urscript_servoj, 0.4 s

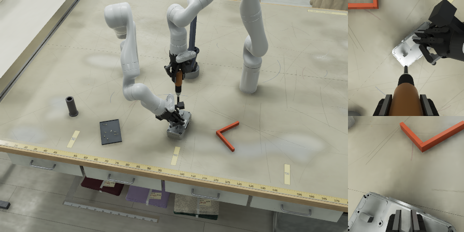R joints 17 50 -7 91 -43 54 -70, 442 30 77, -32 55 -77, 94 26 -21, 12. L joints 55 19 7 92 -3 68 -89, 343 1 261, 1 0 -100, 67 -74 1, 36. Camera 1592 259 1328, -68 -15 -72, -21 98 -1
servoj([0.3006, 0.8703, -0.1212, 1.5956, -0.7546, 0.9495, -1.2266]) # right
rq_move(219) # right
servoj([0.9523, 0.3341, 0.1294, 1.6086, -0.0440, 1.1940, -1.5512]) # left
rq_move(147) # left

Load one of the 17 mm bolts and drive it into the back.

servoj([0.9507, 0.3365, 0.1288, 1.6254, -0.0444, 1.1741, -1.5495]) # left
rq_move(254) # left
